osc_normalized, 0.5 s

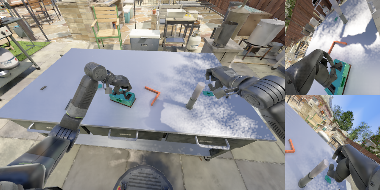R 507 -263 256, 46 0 -89, 87 21 46, 7, tips 18 31 106, 18 64 108, 7 44 74, -10 40 66, -21 39 60. L 520 163 131, 11 7 -99, -56 83 0, 1, tips 18 -34 107, 20 -55 108, 6 -45 63, -10 -43 56, -22 -42 51. Base. Head 6 45. Camera 104 7 593, 66 7 -75, 10 -99 -1

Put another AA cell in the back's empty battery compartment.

[0.001, 0.002, 0.000, 0.000, 0.000, 0.000, 0.84, 0.000, 0.000, 0.000, 0.000, 0.000, 0.000, 0.000, 0.000, 0.000, 0.000, 0.000, 0.000, 0.000, 0.000, 0.000, 0.181, -0.046, -0.059, 0.020, -0.073, -0.777, 1.00, 0.000, 0.000, 0.000, 0.000, 0.000, 0.000, 0.000, 0.000, 0.000, 0.000, 0.000, 0.000, 0.000, 0.000, 0.000, 0.000, 0.000, 0.000, 0.000, 0.000]
